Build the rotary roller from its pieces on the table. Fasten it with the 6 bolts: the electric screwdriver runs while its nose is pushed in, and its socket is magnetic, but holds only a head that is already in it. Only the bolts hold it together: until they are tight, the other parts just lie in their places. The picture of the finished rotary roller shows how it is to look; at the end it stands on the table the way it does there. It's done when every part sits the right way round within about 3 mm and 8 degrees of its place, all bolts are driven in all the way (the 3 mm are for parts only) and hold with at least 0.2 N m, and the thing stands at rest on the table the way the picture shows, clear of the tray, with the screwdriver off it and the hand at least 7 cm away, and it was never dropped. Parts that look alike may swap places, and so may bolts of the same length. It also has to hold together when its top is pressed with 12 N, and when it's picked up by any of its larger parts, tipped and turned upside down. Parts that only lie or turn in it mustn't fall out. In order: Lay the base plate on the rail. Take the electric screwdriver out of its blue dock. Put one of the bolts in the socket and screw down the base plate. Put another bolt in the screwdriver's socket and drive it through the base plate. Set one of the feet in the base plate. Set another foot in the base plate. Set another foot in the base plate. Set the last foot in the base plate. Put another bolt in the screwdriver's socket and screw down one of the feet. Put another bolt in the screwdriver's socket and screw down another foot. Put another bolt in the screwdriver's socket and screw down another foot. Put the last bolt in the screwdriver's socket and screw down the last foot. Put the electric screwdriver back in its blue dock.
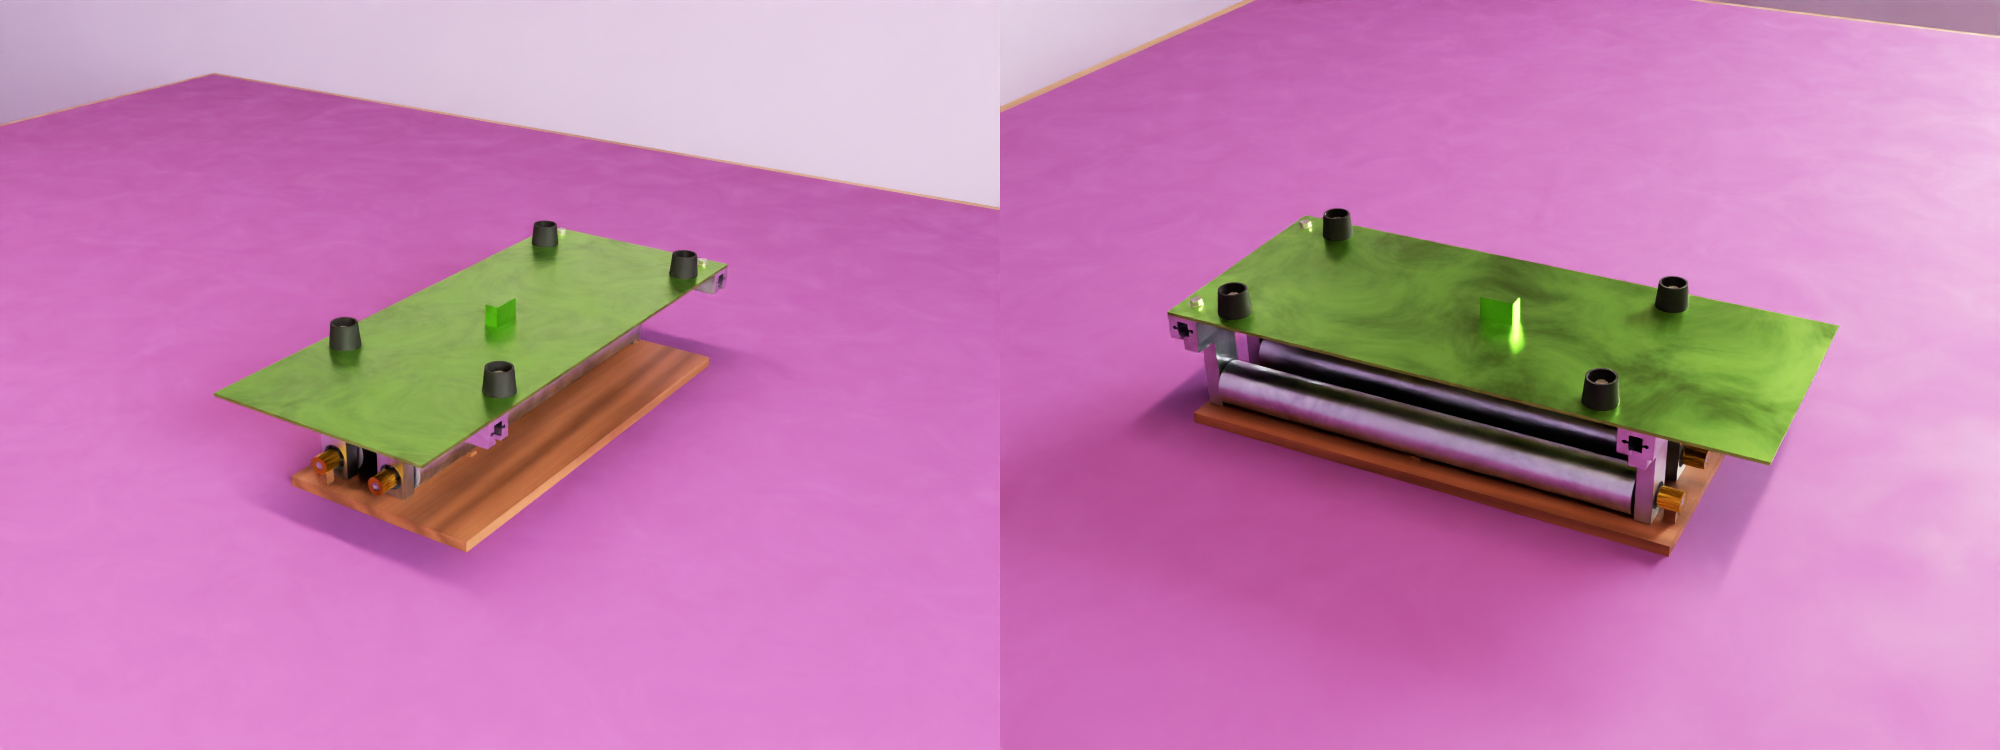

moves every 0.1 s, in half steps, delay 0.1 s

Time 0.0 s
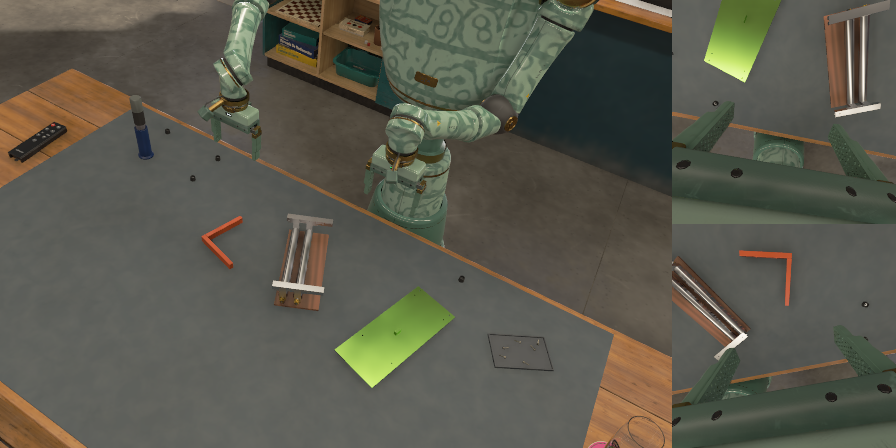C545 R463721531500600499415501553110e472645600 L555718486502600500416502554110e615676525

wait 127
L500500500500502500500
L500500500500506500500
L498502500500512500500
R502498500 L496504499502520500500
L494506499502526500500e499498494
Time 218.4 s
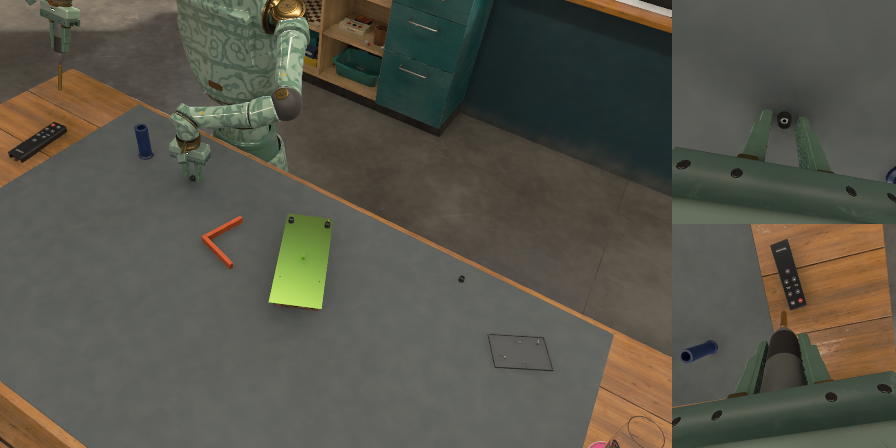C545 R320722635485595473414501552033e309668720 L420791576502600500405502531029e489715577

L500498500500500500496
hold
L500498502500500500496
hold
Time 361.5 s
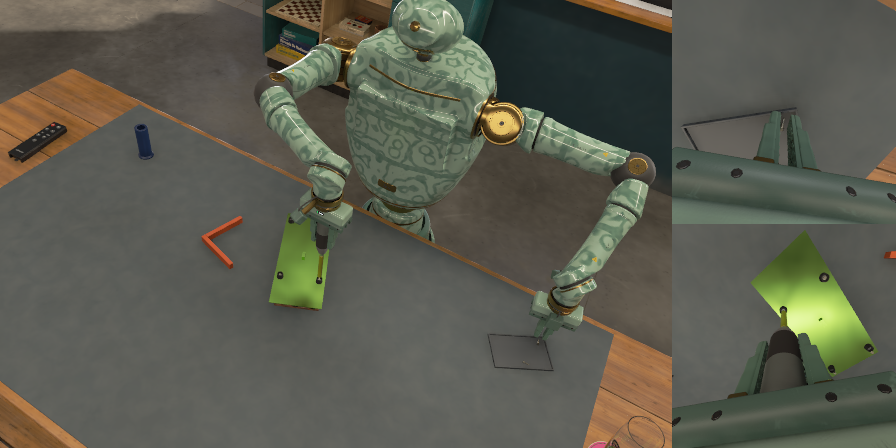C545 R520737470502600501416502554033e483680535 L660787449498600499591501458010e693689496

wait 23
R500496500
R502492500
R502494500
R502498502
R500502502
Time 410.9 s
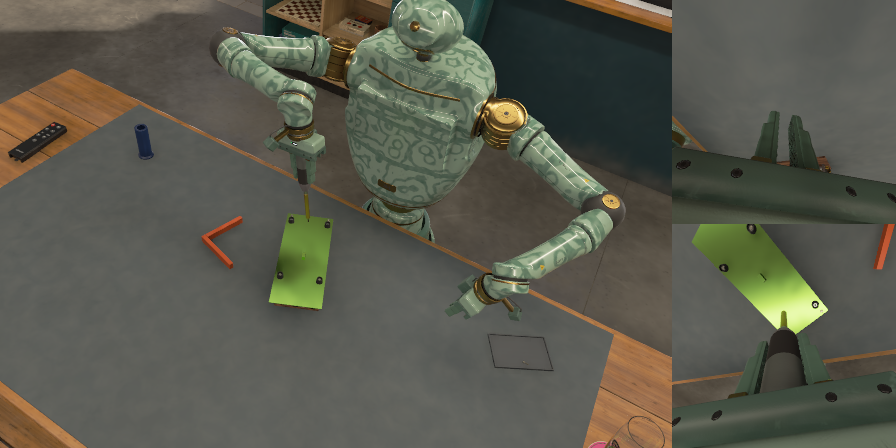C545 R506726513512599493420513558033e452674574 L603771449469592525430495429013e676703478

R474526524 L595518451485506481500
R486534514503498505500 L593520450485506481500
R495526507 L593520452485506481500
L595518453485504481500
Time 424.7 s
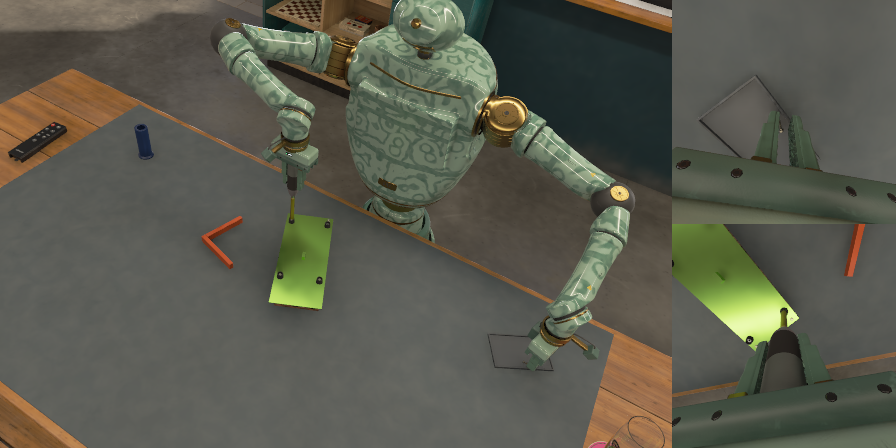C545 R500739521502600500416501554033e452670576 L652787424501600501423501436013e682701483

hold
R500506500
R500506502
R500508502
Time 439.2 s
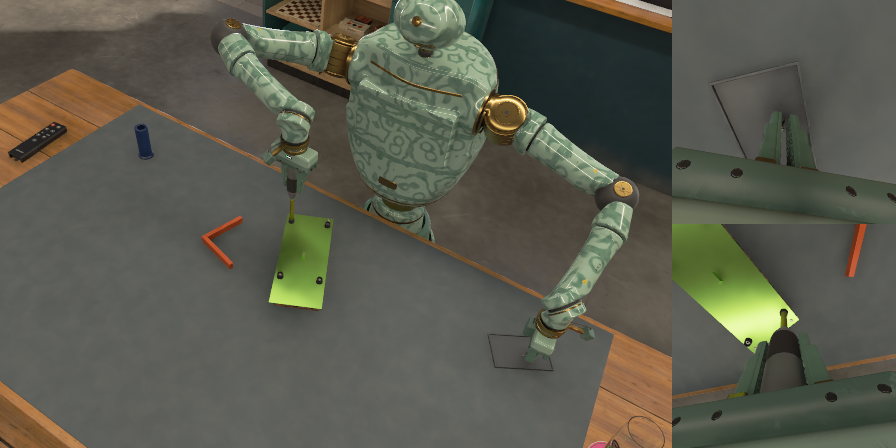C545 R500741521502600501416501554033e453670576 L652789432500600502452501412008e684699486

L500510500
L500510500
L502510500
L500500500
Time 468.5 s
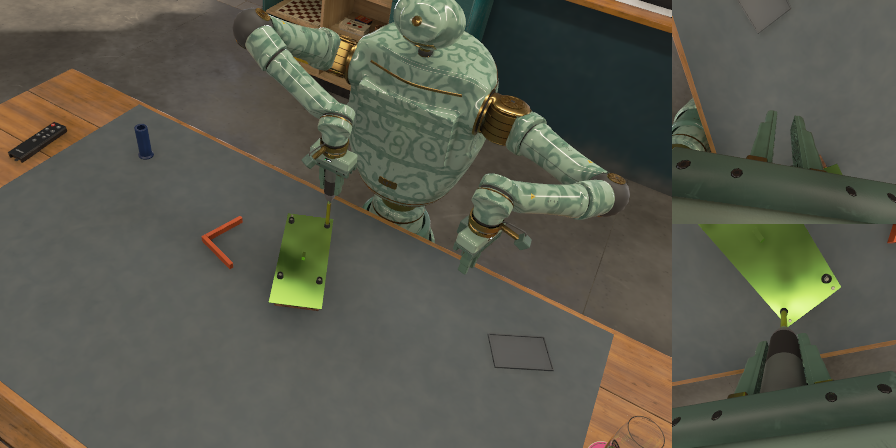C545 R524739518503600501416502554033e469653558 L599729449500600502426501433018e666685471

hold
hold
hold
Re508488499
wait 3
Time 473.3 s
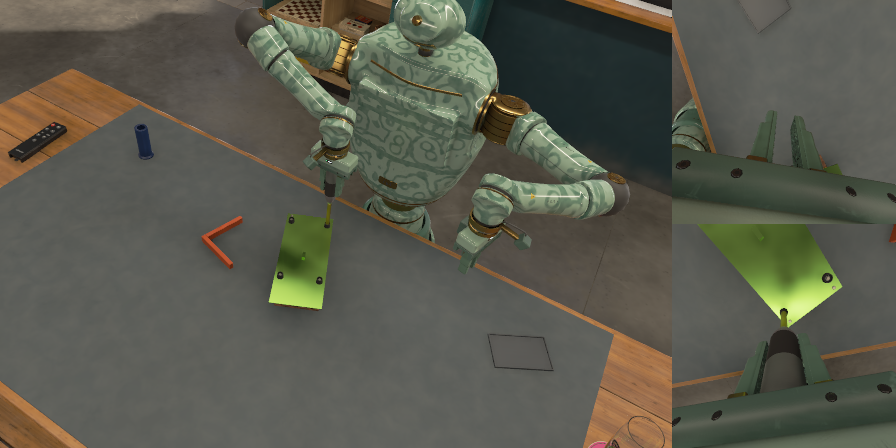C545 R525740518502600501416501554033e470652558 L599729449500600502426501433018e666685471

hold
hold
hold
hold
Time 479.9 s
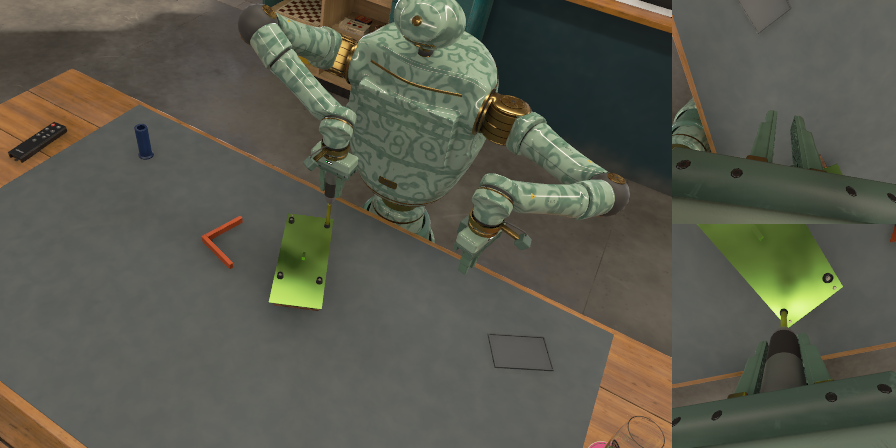C545 R525741518502600501416501554033e472650557 L599729449500600502426501433018e666685471

R500494500
R500492502
R500492502
R502490502
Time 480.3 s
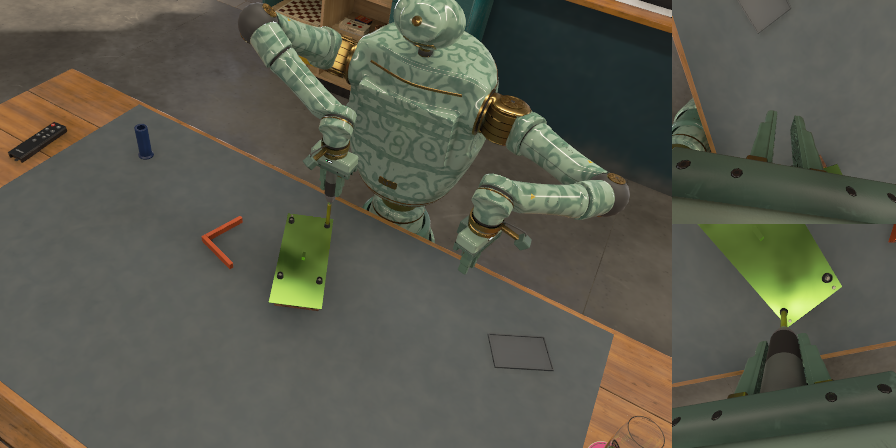C545 R525740518502600501416501554033e472649558 L599729449500600502426501433018e666685471

R502484500
R502482500
R500482500
R500478502
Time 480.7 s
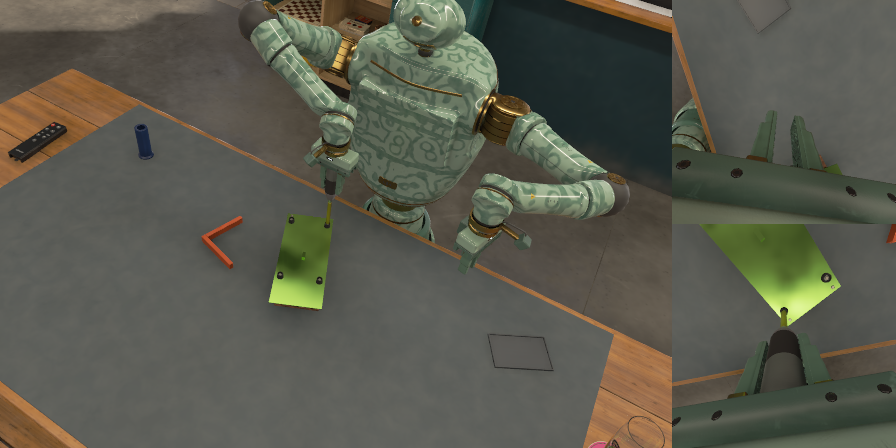C545 R525738518502600500416501554033e473648559 L599729449500600502426501433018e666685471

R493474503
R469470505500498500500
R441472505
R412482504500496500500
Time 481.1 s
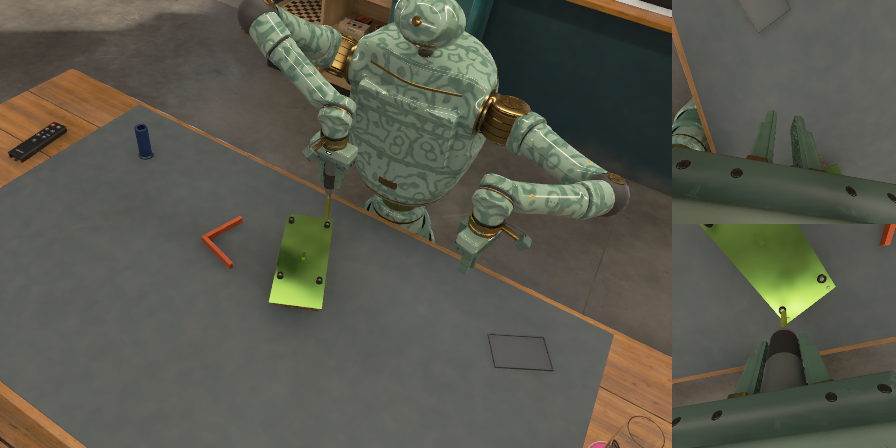C545 R522733519502600500415502553033e471646563 L599729449500600502426501433018e666685471

R398492506
R393494513500496502500
R395494521502496502500
R398492530502494502500
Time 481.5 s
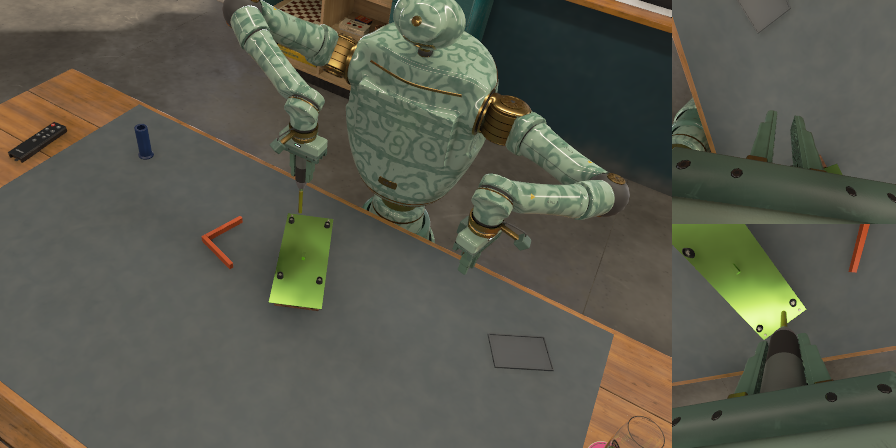C545 R503731520503600500414502551033e460651576 L599729449500600502426501433018e666685471

R401492537e459546580
R404492545500496502500
R403494551500494500500
R404494553500494500500e478554586
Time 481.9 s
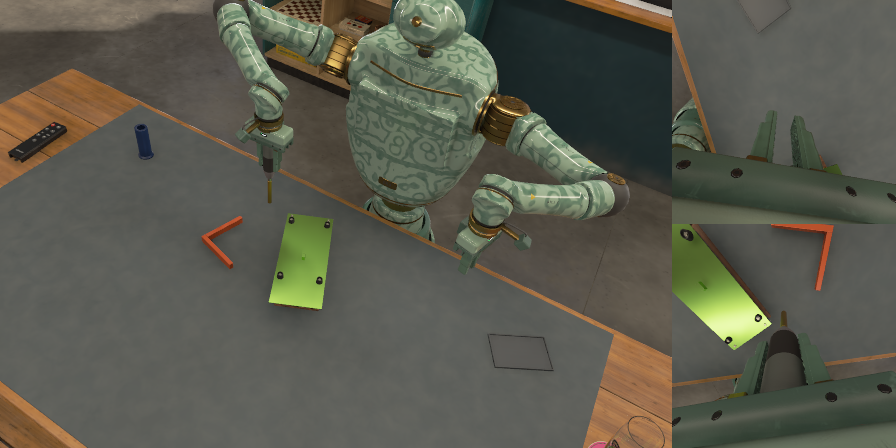C545 R482729527502600500413502549033e452659593 L599729449500600502426501433018e666686471

R404496557502494502500
R405498564502496502500
R408494566500496502500
R414498569500496500500
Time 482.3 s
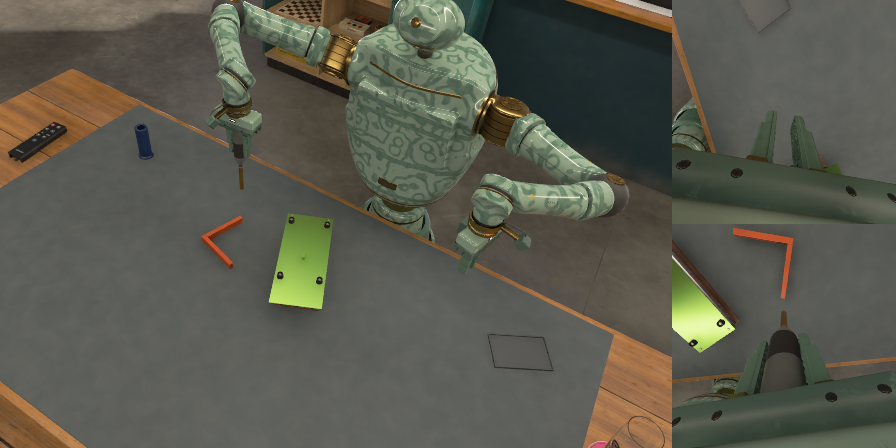C545 R462729539502600500411502545033e449670611 L599729449500600502426501433018e666686470

R414498567502494502500
R412496565
R411494564502496502500
R411494563502496500500
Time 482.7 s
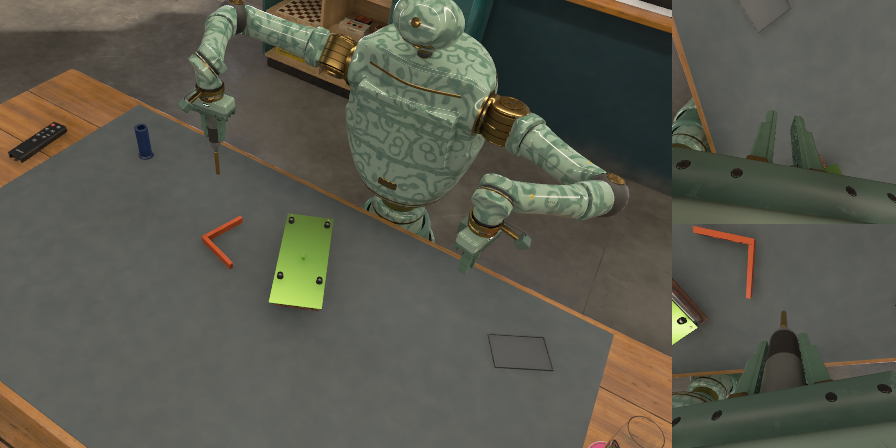C545 R444729553502600500409502542033e450679625 L599729449500600502426501433018e666686470

R411492563502494500500
R413490563
R414492565500496502500
R414494569500496502500
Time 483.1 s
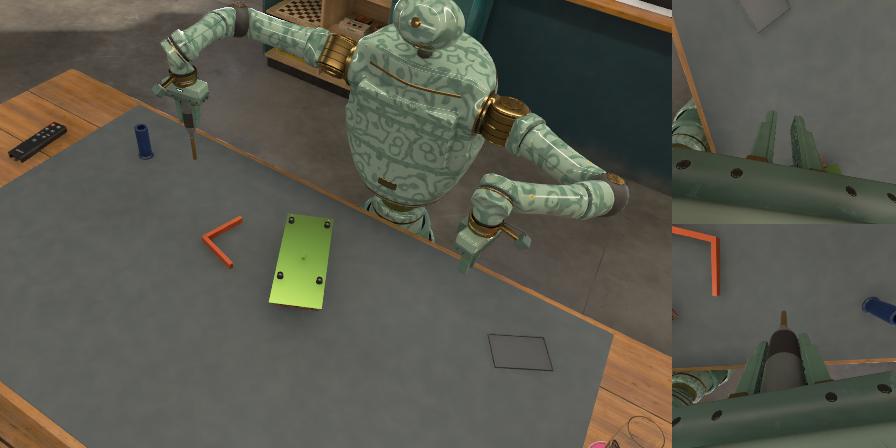C545 R426728566503600501408502539033e452684631 L599729449500600502426501433018e666686470

R412496571502494502500
R410492566
R410488566502496502500
R410488566500494502500
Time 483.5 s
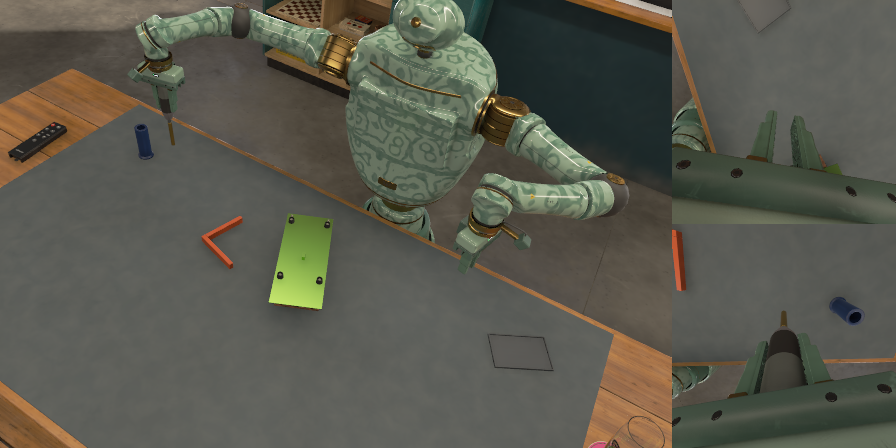C545 R407727580503600501407502536033e452685633 L599729449500600502426501433018e666686470

R410492566
R413492563501496504500e487472455
R422492556501496504500
R438492545
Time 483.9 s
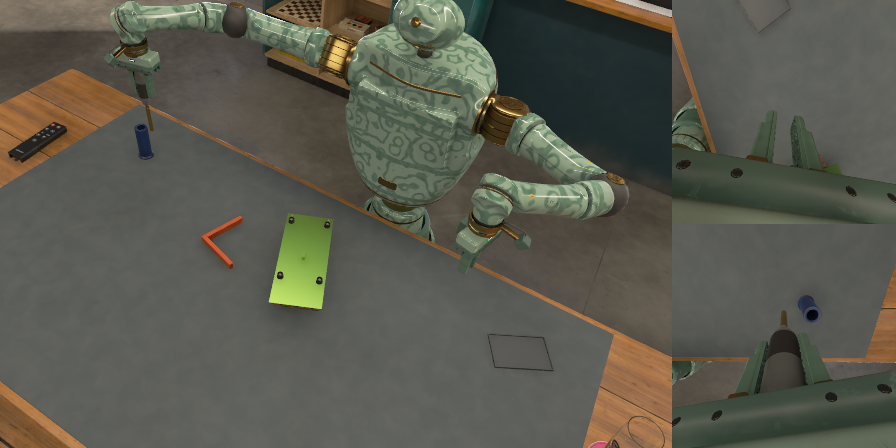C545 R389726594503600500406502533033e450681626 L599729449500600502426501433018e666686471

R456494531502498502500
R475494514
hold
R500494500502500502500
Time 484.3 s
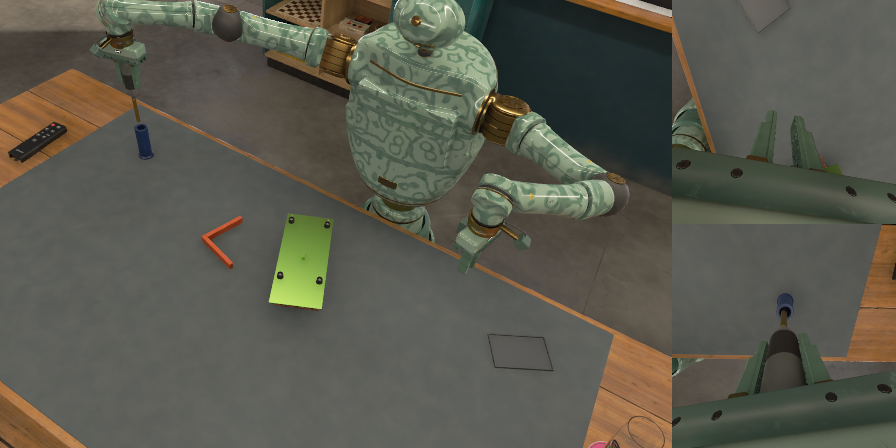C545 R379726601502600501405502531033e447679613 L599729449500600502426501433018e666685471

hold
hold
hold
hold
hold
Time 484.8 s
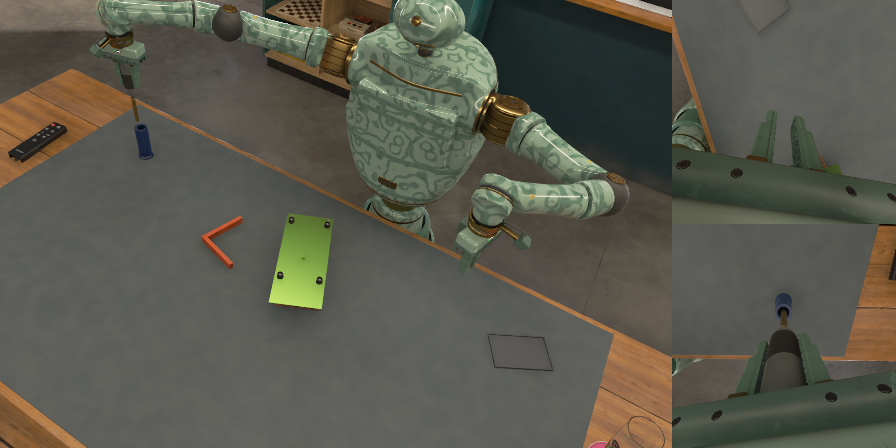C545 R379725601501600501405501531033e447678614 L599729449500600502426501433018e666685471

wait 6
R502510502
R505530507
R504548511
R501556508
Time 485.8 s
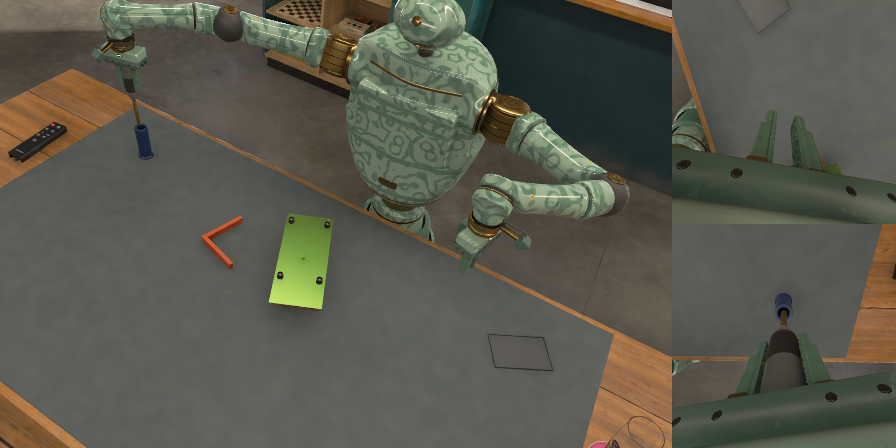C545 R380730602501600502405501531033e447680615 L599729449500600502426501433018e666685471

R499558504
R502556502
R504552501
R506550501
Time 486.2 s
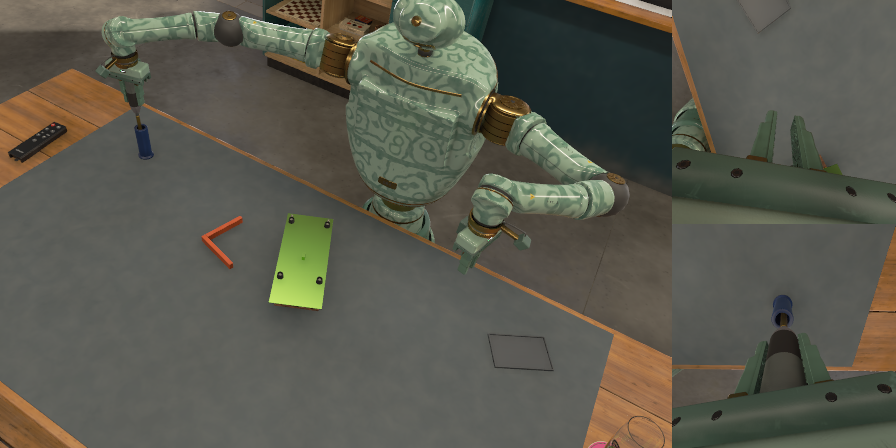C545 R380742603501600502405501531033e447685618 L599729449500600502426501433018e666685471

R506544499
R504532499
R502524500
R500520500
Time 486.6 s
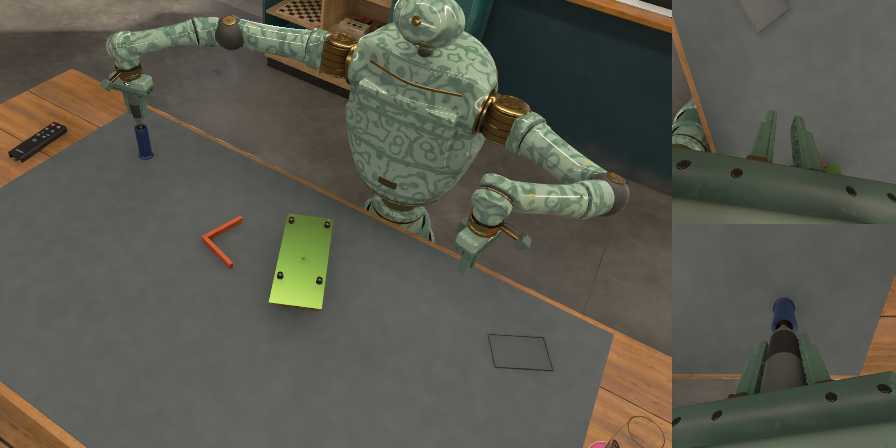C545 R380751603501600501405501531033e448688619 L599729449500600502426501433018e666685471

R500516500
hold
hold
hold
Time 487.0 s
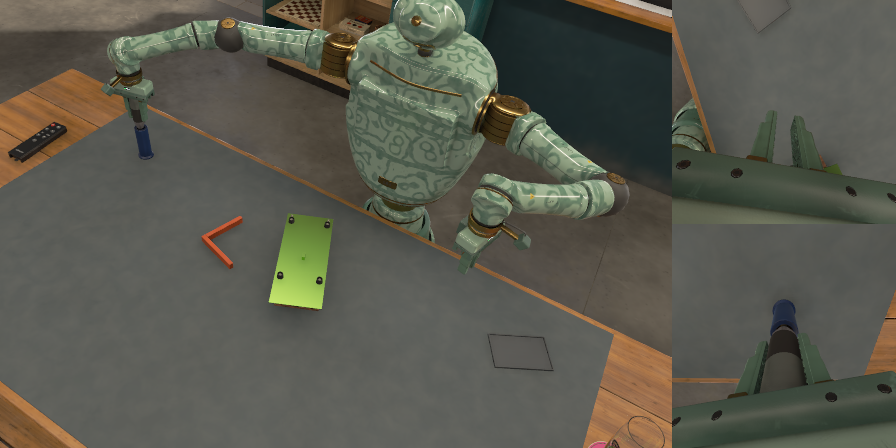C545 R380755603501600501405501531033e447689618 L599729449500600502426501433018e666685471

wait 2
R500500502
R500502502
R502506500
R502506500
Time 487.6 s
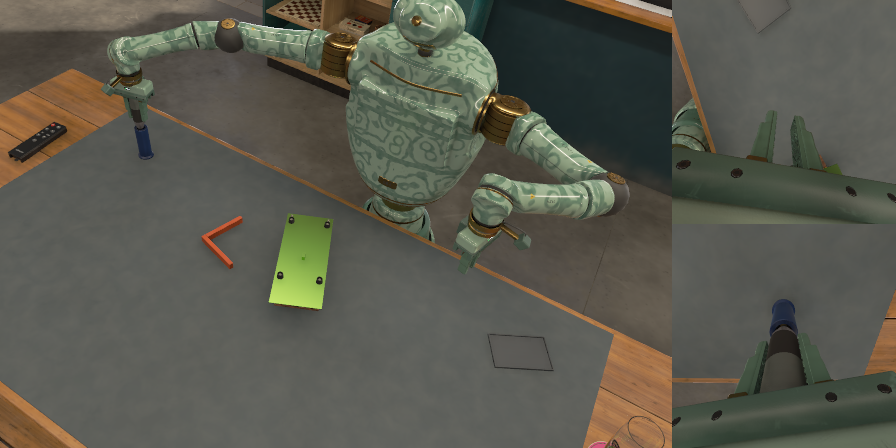C545 R380755603501600501405501531033e447690617 L599729449500600502426501433018e666685471

R502506502
R500506500
R500506500
R502506500
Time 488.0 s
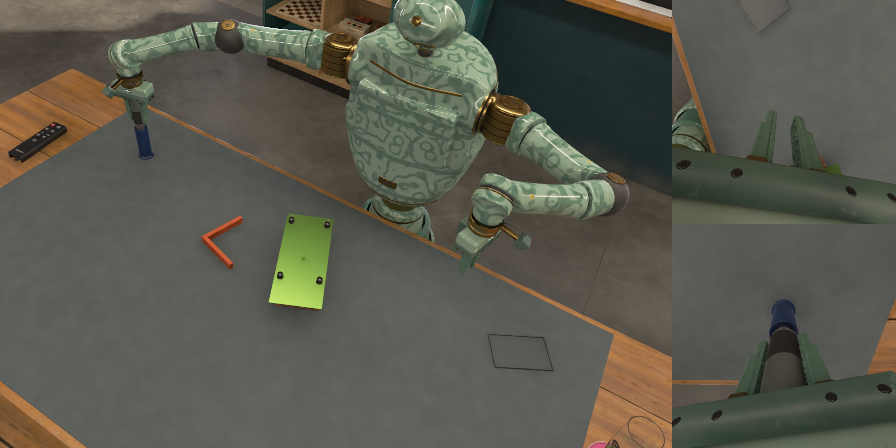C545 R380757603501600501405501531033e447690617 L599729449500600502426501433018e666685471

R502508500
R500498500
hold
hold
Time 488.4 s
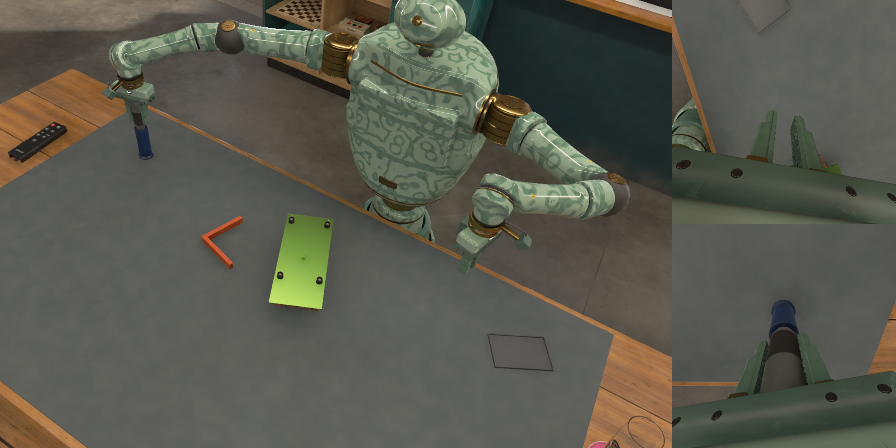C545 R380758603501600502405500531033e447691617 L599729449500600502426501433018e666685471

hold
hold
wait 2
R500498498500500500531
hold
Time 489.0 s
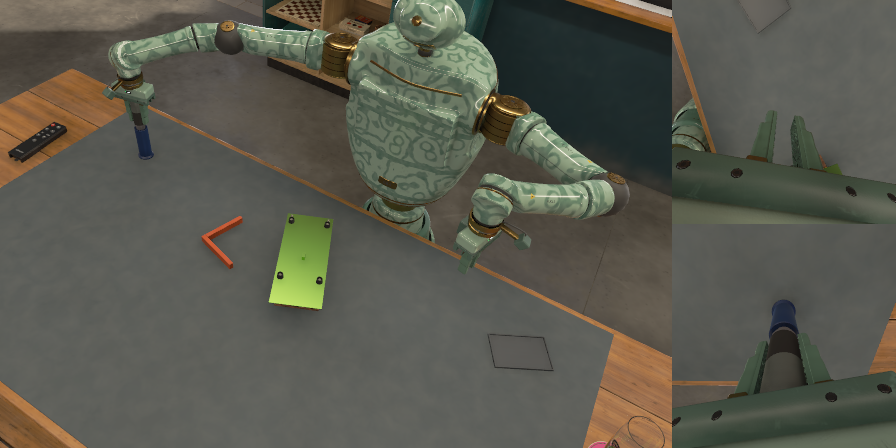C545 R380758603501600502405501531034e447691617 L599729449500600502426501433018e666685471

hold
hold
R502500502
hold
hold
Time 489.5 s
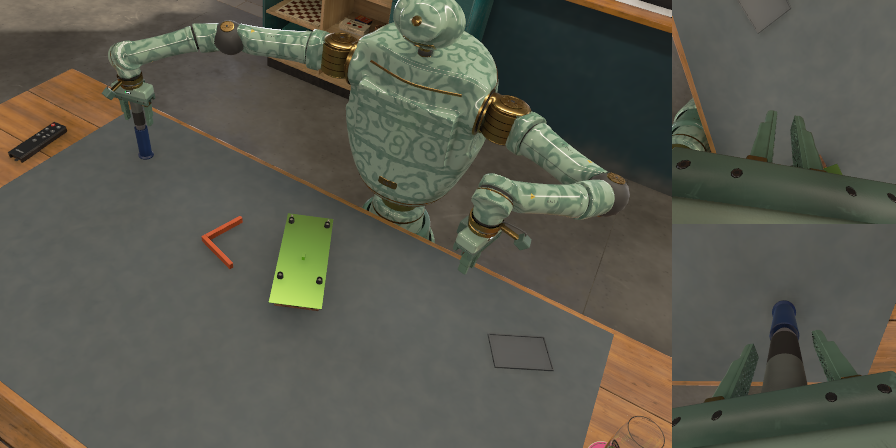C545 R380758603501600502405501531064e447691617 L599729449500600502426501433018e666685471

hold
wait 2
R500484500
R502456500
R502430500
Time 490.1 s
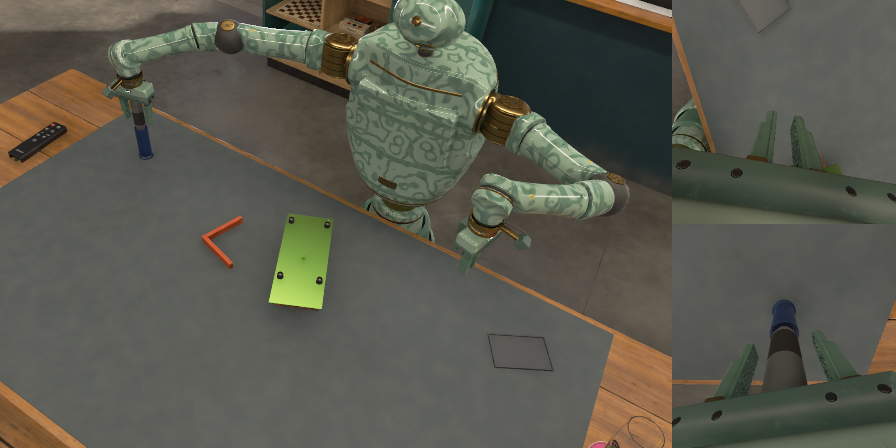C545 R380756603501600502405501531064e447690617 L599729449500600502426501433018e666685471

R502416502
R499412504
R500410502500500500500
R498416502
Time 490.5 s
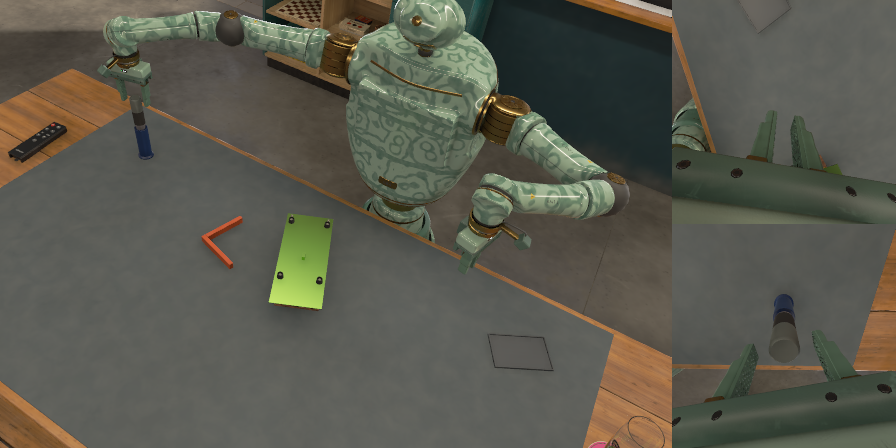C545 R380739603501600501405501531064e448685620 L599729449500600502426501433018e666685471

R500432502
R500454502
hold
hold
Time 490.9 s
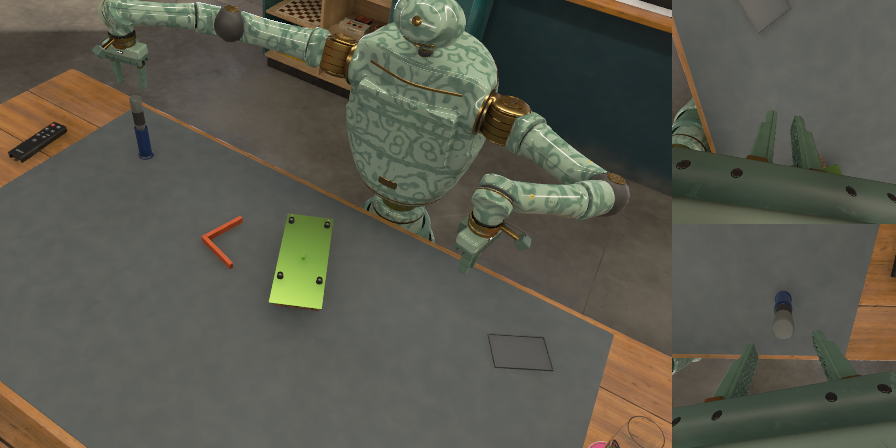C545 R380726603501600501405501531064e448681618 L599729449500600502426501433018e666685471

R500500500
hold
hold
hold
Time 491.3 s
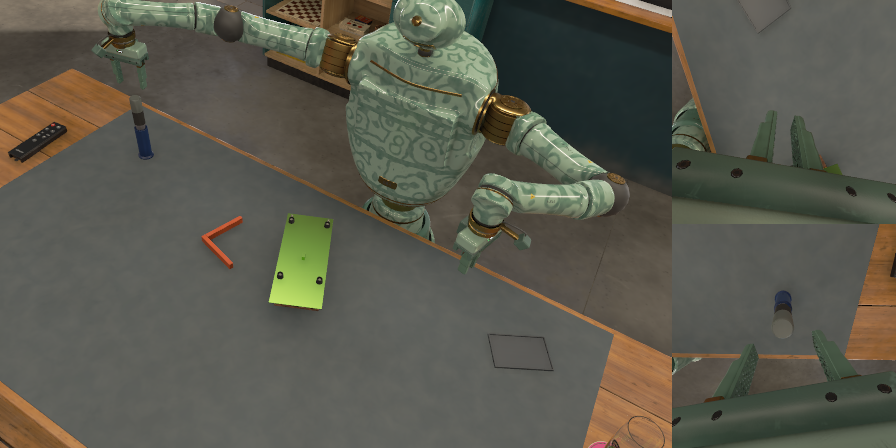C545 R380726603501600501405501531064e448680617 L599729449500600502426501433018e666685471

hold
hold
hold
hold
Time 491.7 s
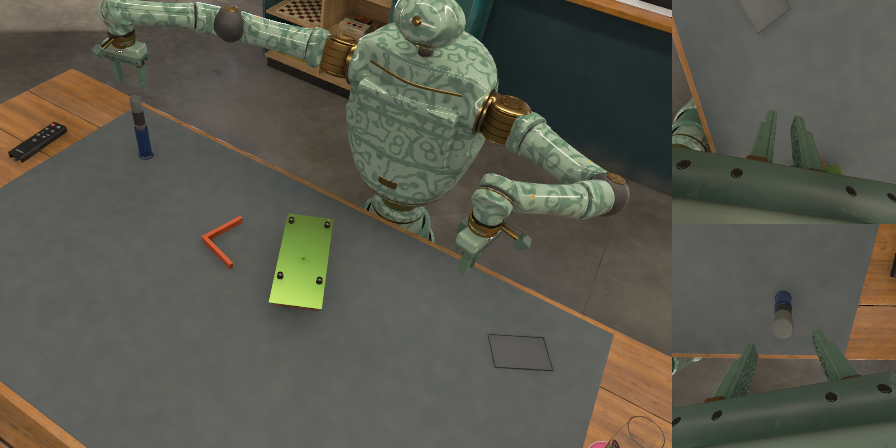C545 R380726603501600501405501531064e448680617 L599729449500600502426501433018e666685471

hold
hold
hold
hold
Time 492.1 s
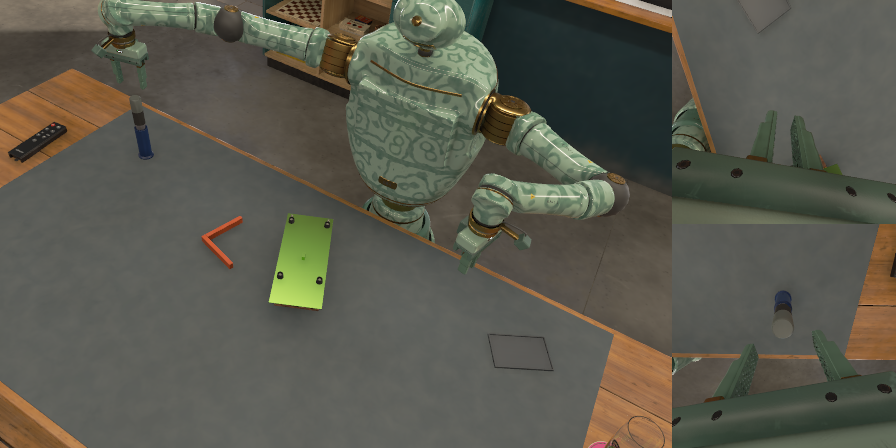C545 R380726603501600501405501531064e448680617 L599729449500600502426501433018e666685471

done
